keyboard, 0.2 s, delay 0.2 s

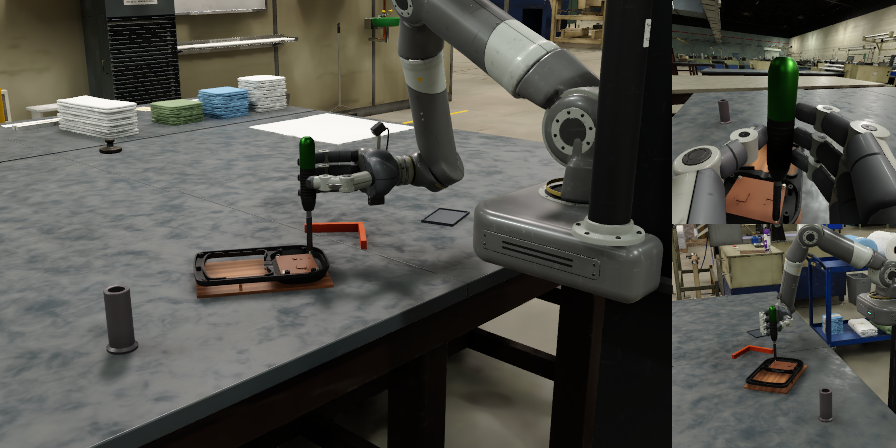R -52 369 1476, -93 -1 -36, -36 1 93, 24, tips 0 -28 175, 30 19 177, 0 19 178, -30 19 178. Base. Camera 542, 0 30 95, 100 1 0

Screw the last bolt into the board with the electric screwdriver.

> s1 x15
